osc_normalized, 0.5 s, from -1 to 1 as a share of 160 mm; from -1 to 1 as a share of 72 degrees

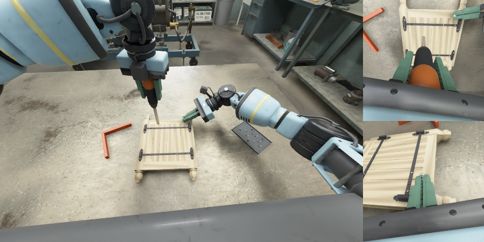R 570 -54 811, -15 87 -47, 99 17 0, 2. L 514 58 1010, -1 0 -100, -26 -97 0, 37. Base. Head -5 52. Camera 201 -6 1271, 61 -5 -79, -9 -100 0

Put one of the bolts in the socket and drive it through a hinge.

[-0.003, 0.008, -0.042, 0.000, 0.000, 0.000, 1.00, 0.000, 0.000, 0.000, 0.000, 0.000, 0.000, 1.00, 0.000, 0.000, 0.000, 0.000, 0.000]
